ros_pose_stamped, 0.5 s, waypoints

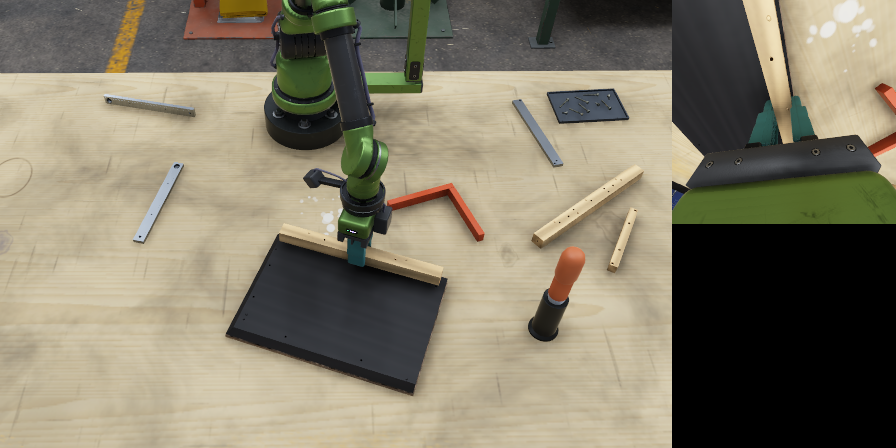R 377 98 47, 0 0 -100, -94 34 -1, 22. Camera 1101 52 983, -64 1 -77, 1 100 0
pose: {position: {x: 0.3765, y: 0.0981, z: 0.0469}, orientation: {x: -0.574, y: 0.819, z: -0.003, w: 0.001}}
gripper: {position: 0.0224}

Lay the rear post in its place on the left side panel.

pose: {position: {x: 0.3773, y: 0.0981, z: 0.0388}, orientation: {x: -0.574, y: 0.819, z: -0.004, w: 0.002}}
gripper: {position: 0.0000}
